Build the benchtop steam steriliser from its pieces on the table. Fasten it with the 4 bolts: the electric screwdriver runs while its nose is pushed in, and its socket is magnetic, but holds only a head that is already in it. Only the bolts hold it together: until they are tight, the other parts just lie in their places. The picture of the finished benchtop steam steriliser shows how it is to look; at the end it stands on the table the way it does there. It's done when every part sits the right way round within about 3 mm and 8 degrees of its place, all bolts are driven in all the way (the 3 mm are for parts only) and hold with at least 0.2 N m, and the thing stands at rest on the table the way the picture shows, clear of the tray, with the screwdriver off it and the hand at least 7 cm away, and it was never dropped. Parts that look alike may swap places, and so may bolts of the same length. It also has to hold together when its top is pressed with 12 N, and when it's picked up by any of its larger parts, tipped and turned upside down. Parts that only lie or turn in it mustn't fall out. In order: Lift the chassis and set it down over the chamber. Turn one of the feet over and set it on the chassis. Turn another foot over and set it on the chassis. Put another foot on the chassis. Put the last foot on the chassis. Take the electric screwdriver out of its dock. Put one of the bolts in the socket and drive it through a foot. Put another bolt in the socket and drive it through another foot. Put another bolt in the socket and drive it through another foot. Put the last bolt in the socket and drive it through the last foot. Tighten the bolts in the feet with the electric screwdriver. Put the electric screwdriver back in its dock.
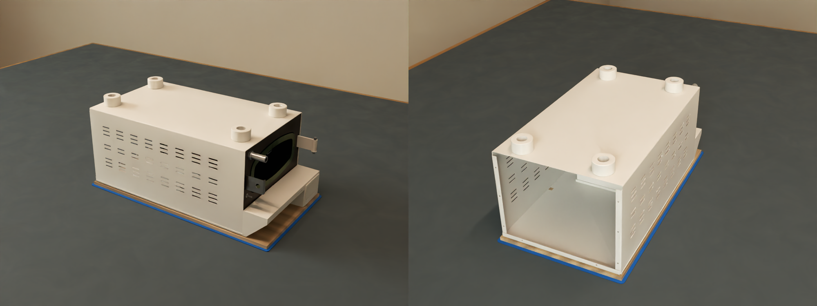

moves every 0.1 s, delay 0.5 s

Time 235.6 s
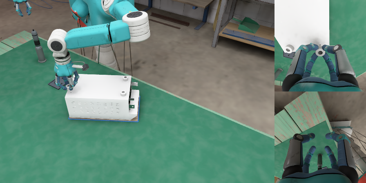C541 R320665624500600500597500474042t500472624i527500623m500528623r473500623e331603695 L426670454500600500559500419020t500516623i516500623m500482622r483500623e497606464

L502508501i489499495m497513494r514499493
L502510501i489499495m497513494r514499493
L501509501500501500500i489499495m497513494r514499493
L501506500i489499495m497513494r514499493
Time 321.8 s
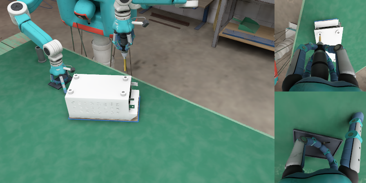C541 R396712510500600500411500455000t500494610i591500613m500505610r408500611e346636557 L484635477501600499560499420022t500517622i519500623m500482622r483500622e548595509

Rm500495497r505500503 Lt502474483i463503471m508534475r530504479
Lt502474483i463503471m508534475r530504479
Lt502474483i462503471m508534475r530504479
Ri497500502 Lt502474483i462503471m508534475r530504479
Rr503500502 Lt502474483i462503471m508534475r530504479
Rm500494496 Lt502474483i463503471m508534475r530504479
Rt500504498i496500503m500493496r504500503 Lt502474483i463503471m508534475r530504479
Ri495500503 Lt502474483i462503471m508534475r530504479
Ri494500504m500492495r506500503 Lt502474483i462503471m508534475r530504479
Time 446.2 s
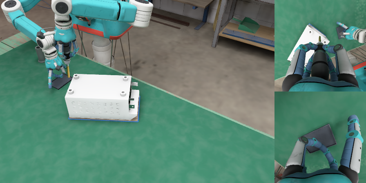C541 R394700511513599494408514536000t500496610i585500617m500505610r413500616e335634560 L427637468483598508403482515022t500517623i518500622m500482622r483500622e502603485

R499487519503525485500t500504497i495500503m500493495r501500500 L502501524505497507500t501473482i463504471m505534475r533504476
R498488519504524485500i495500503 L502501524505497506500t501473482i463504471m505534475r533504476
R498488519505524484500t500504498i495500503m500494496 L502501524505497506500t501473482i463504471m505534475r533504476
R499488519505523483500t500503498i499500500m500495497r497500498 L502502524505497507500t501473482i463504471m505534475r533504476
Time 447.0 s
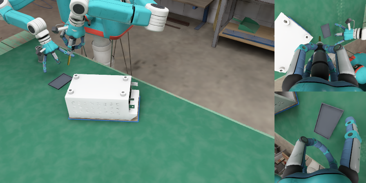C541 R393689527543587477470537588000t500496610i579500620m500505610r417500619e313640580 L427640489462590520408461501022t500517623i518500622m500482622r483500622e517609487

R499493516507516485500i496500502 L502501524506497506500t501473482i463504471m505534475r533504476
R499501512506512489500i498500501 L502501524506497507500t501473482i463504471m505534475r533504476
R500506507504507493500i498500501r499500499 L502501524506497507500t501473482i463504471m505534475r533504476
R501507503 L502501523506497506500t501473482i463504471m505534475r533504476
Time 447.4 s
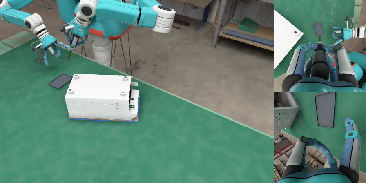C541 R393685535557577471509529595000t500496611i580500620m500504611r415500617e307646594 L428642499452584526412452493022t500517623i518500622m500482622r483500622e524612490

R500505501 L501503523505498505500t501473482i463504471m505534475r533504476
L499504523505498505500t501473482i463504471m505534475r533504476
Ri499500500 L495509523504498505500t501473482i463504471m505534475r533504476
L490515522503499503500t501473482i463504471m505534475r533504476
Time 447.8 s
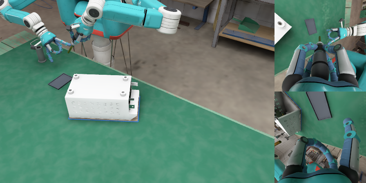C541 R393685539563571467528519594000t500496611i577500621m500504611r418500620e305651603 L428643510443576530418445484022t500517623i518500622m500482622r483500622e530614492

L486518519t501473482i463504471m505534475r533504476
R500499500 L485518516t501473482i463504471m505534475r533504476
L487516513t501473482i463504471m505534475r533504476
L489512509t501473482i463504471m505534475r533504476
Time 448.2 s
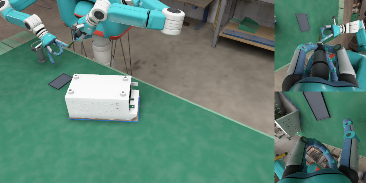C541 R393687539563571467528519594000t500496611i575500622m500504611r419500620e305652604 L427647519437570533423441478022t500517623i518500622m500482622r483500622e532617494

L492508506t501473482i463504471m505534475r533504476
L495505504t501473482i463504471m505534475r533504476
L498501502t501473482i463504471m505534475r533504476
Lt501473482i463504471m505534475r533504476
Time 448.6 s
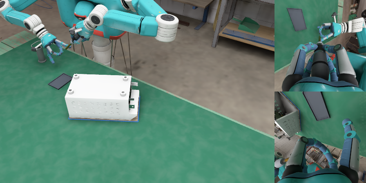C541 R393687539563571467528519594000t500496611i575500622m500504611r420500620e305652604 L421654525437570534423441477022t500517623i518500622m500482622r483500622e525623490

Lt501473482i463504471m505534475r533504476
Lt501473482i463504471m505534475r533504476
Lt501473482i463504471m505534475r533504476
Lt501473482i463504471m505534475r533504476
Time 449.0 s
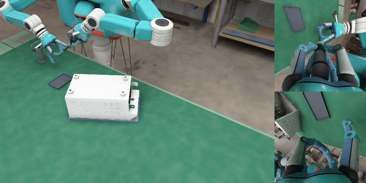C541 R393687539563571467528519594000t500496611i575500622m500504611r419500620e305652604 L418657527437569534423441477022t500517623i518500622m500482622r483500622e522625489

Lt501473482i463504471m505534475r533504476
Lt501473482i463504471m505534475r533504476
Lt501473482i463504471m505534475r533504476
Lt501473482i463504471m505534475r533504476
Lt501473482i463504471m505534475r533504476
Lt501473482i463504471m505534475r533504476
L500498501t501473482i463504471m505534475r533504476
Lt501473482i463504471m505534475r533504476
Lt501473482i463504471m505534475r533504476
Lt501473482i463504471m505534475r533504476
Lt501473482i463504471m505534475r533504476
Lt501473482i463504471m505534475r533504476
Lt501473482i463504471m505534475r533504476
Lt501473482i463504471m505534475r533504476
Lt501473482i463504471m505534475r533504476
Lt501473482i463504471m505534475r533504476
Lt501473482i463504471m505534475r533504476
Lt501473482i463504471m505534475r533504476
Lt501473482i463504471m505534475r533504476
Lt501473482i463504471m505534475r533504476
Lt501473482i463504471m505534475r533504476
Lt501473482i463504471m505534475r533504476
L500498501500499500500t501473482i463504471m505534475r533504476
L498501501503497499500t501473482i463504471m505534475r533504476
L495503502505494498500t501473482i463504471m505534475r533504476e494501498
L492505503507492497500t501473482i463504471m505534475r533504476
L492505504507493496500t501473482i463504471m505534475r533504476
L494504503504495498500t501473482i463504471m505534475r533504476
R500497501 L497501502t501473482i463504471m505534475r533504476
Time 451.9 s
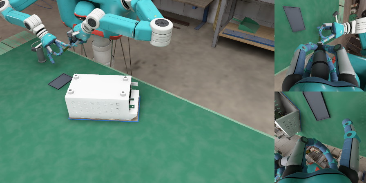C541 R393687539563571467528519594000t500496611i575500622m500504611r419500620e305652604 L418658527436569534423442475022t500517623i518500622m500482622r483500622e521626489

Lt501473482i463504471m505534475r533504476
L500498501t501473482i463504471m505534475r533504476
Lt501473482i463504471m505534475r533504476
Lt501473482i463504471m505534475r533504476
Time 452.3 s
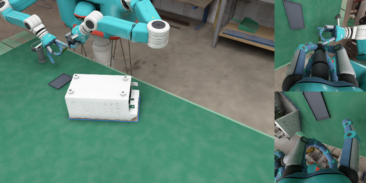C541 R393687539563571467528519594000t500496611i575500622m500504611r419500620e305653604 L415661528436569533424448462022t500517623i518500622m500482622r483500622e517628488

Lt501473482i463504471m505534475r533504476
Lt501473482i463504471m505534475r533504476
Lt501473482i463504471m505534475r533504476
Lt501473482i463504471m505534475r533504476
Lt501473482i463504471m505534475r533504476
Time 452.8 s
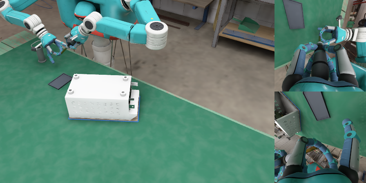C541 R393686539563571467528519594000t500496611i575500622m500504611r419500620e305652604 L414662528436569533424448462022t500517623i518500622m500482622r483500622e517628488

Lt501473482i463504471m505534475r533504476
Lt501473482i463504471m505534475r533504476
Lt501473482i463504471m505534475r533504476
Lt501473482i463504471m505534475r533504476
Lt501473482i463504471m505534475r533504476
Lt501473482i463504471m505534475r533504476
Lt501473482i463504471m505534475r532504476
Lt501473482i463504471m505534475r532504476
L500498502t501473482i463504471m505534475r532504476
L500499502t501473482i463504471m505534475r532504476
L500499502t501473482i463504471m505534475r532504476
L499499502t501473482i463504471m505534475r532504476
L499499502t501473482i463504471m505534475r532504476
L499499501501499499500t501473482i463504471m505534475r532504476
Rt500503498i503500499m500495497r495500497 L500499501503497498500t501473482i463504471m505534475r532504476
Ri505500498r493500496 L500499501505495497500t501473482i463504471m505534475r532504476
Ri506500497r493500495 L500498501504495498500t501473482i463504471m505534475r532504476
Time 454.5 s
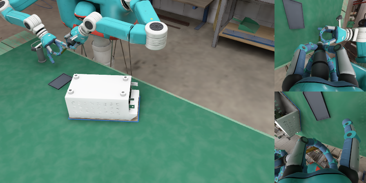C541 R393686539563571467528519594000t500496611i575500622m500504611r419500620e305652604 L414662529436569533424448462022t500517623i518500622m500482622r483500622e516629487

Ri506500497m500495496 L500498501503496499500t501474482i463504471m505534475r532504476
Rr496500497 L500498501499501501500t501473482i463504471m505534475r532504476
Rr496500497 L500498501495506503500t501473482i463504471m505534475r532504476
Ri502500499 L500498501493509504500t501474483i463504471m505534475r532504476
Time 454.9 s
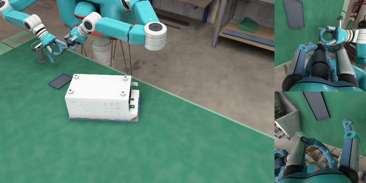C541 R393687539563571467528519594000t500496611i578500621m500504611r416500618e305652604 L414663529436570533424451457022t500517622i518500622m500481622r483500622e516629487

L501498500492509504500t501474483i463504471m505534475r532504476
L501498500493508504500t501473482i463504471m505534475r532504476
L500498501494506503500t501473482i463504471m505534475r532504476
L500498501497504502500t501474482i463504471m505534475r532504476
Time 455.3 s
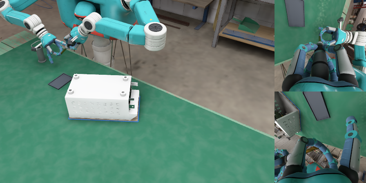C541 R393687539563571467528519594000t500496611i583500618m500504611r414500617e305652604 L413663529436569533424449460022t500517622i518500622m500481622r483500622e516629487

Lt501474483i463504471m505534475r532504476
L500498501500500500500t501474482i463504471m505534475r532504476
Lt501473482i463504471m505534475r532504476
Lt501473482i463504471m505534475r532504476
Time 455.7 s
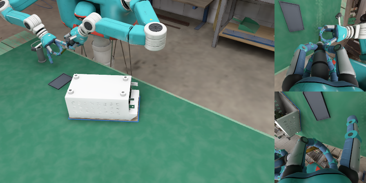C541 R393687539563571467528519594000t500496611i584500617m500504611r414500617e305652604 L413663529436569533423442473022t500517622i518500622m500481622r483500622e516629487

Lt501474483i463504471m505534475r532504476
R501498501501501500500i499500500 Lt501474483i463504471m505534475r532504476
R501498501502503499500i498500501r498500498 Lt501474483i463504471m505534475r532504476
R501498501502503498500t500502498m500496497 Lt501473482i463504471m505534475r532504476
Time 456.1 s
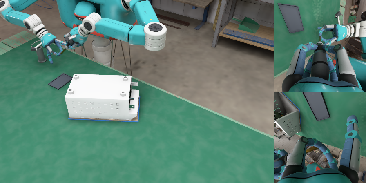C541 R393687539563571467528519594000t500496611i584500617m500504611r414500617e305652604 L413663529436569534423442474022t500517622i518500622m500481622r483500622e516629487

R501498501503504498500t500502499i501500500m500497498r497500498 Lt501473482i463504471m505534475r532504476
R500498500503503499500i503500498r495500496 Lt501474482i463504471m505534475r532504476
R501498500502502499500t500501499i504500497m500498498r494500496 L501498500t501474483i463504471m505534475r532504476
R500499501i504500497r495500496 Lt501474483i463504471m505534475r532504476
R499500502i504500497m500498499r495500496 Lt501473482i463504471m505534475r532504476
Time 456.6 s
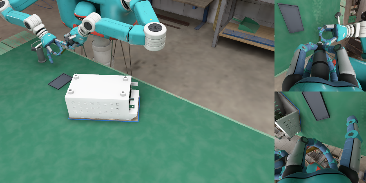C541 R393687539562571467530517594000t500496611i583500618m500504611r414500617e305653604 L413663529436569534423442474022t500517622i518500622m500482622r483500622e516629487

R498501502t500501500i504500497r495500496 Lt501473482i463504471m505534475r532504476
R497502502i504500498r495500496 Lt501474483i463504471m505534475r532504476
R495504503i503500498m500499499 Lt501474483i463504471m505534475r532504476
R493506504r496500497 Lt501474482i463504471m505534475r532504476
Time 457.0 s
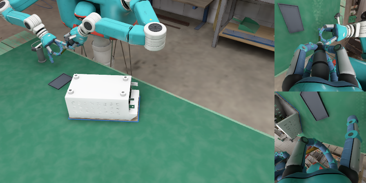C541 R393687539563571467534513593000t500496611i586500616m500504611r413500616e305653604 L413663529436569534423442474022t500517622i518500622m500482622r483500622e516629487

R492507505i501500499e497497510 Lt501473482i463504471m505534475r532504476
R492508506 Lt501473482i463504471m505534475r532504476
R494506505 Lt501474483i463504471m505534475r532504476
Rr499500499 Lt501474483i463504471m505534475r532504476
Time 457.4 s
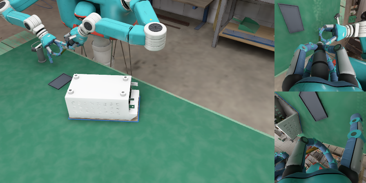C541 R392688539563571467534513593000t500496611i591500613m500504611r410500614e305654606 L413663529436569534423442474022t500517622i518500622m500482622r483500622e516629487

R500499501 Lt501473483i463504471m505534475r532504477
Lt501473482i463504471m505534475r532504476
Lt501473482i463504471m505534475r532504476
Ri501500499r501500501 Lt501474483i463504471m505534475r532504477
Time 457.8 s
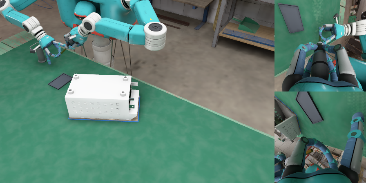C541 R389692541563571467534513593000t500496611i592500612m500505611r407500611e303653610 L413663529436569534423442474022t500517622i518500622m500481622r483500622e516629487

Lt501474483i463504471m505534475r532504477
Lt501474483i463504471m505534475r532504477
Rr499500499 Lt501473482i463504471m505534475r532504476
Lt501473482i463504471m505534475r532504476
Lt501474483i463504471m505534475r532504477
Rt500501499i499500501m500497498r499500499 Lt501474483i463504471m505534475r532504477
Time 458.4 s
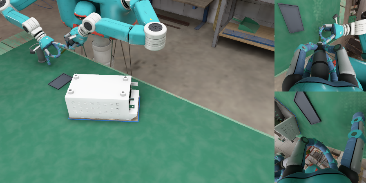C541 R388692542563571467534513593000t500496611i593500611m500505611r406500611e303653610 L413663529436569534423442474022t500517623i518500622m500482622r483500622e516629487

Ri497500502m500496497r501500500 Lt501474483i463504471m505534475r532504477
R500499500499499501500t500502499i496500503r501500501 Lt501473482i463504471m505534475r532504476
R500498500498498501500i496500503m500495497r501500501 Lt501473482i463504471m505534475r532504476
R501498500497497501500 Lt501474483i463504471m505534475r532504477
R501498500497497501500t500502498i497500503 Lt501474483i463504471m505534475r532504477
R500498500497497502500i496500503r501500500 Lt501474483i463504471m505534475r532504477
Rt500503498m500495496 Lt501473482i463504471m505534475r532504476
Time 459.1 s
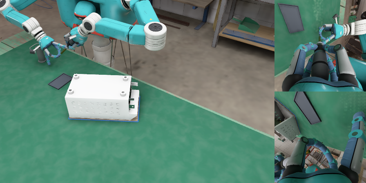C541 R388692542563571467534513593000t500496611i591500612m500505611r409500613e303653610 L413663529436569534423442474022t500517623i518500622m500482622r483500622e516629487

R500498500499499501500i499500500r501500500 Lt501473482i463504471m505534475r532504476
Ri499500500r504500503 Lt501474483i463504471m505534475r532504477
R501498501 Lt501474483i463504471m505534475r532504477
Ri499500501r504500503 Lt501474483i463504471m505534475r532504477
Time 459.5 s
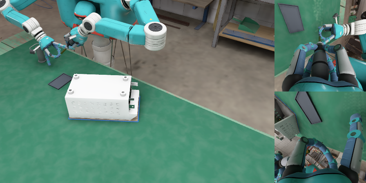C541 R388692541563571467529518594000t500496611i588500615m500504611r410500614e303653610 L413663529436569534423442474022t500517623i518500622m500482622r483500622e516629487

Lt501473482i463504470m505534474r532504476
Rr501500500 Lt501473482i463504470m505534474r532504476
Lt501474483i463504471m505534475r532504477
Lt501474483i463504472m505534475r532504477
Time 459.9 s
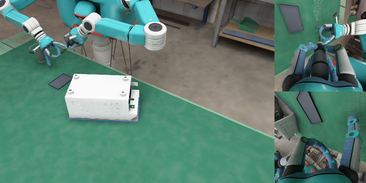C541 R388692541562571467528519594000t500496611i585500616m500504611r412500615e303653610 L413663529436569534423442474022t500517623i518500622m500482622r483500622e516629487

Lt501474483i463504471m505534475r532504477
Lt501473482i463504470m506534474r532504476
Lt501473482i463504470m506534474r532504476
Lt501474483i463504471m506534475r532504477
Lt501474483i463504471m506534475r532504477
Lt501474483i463504471m506534475r532504477
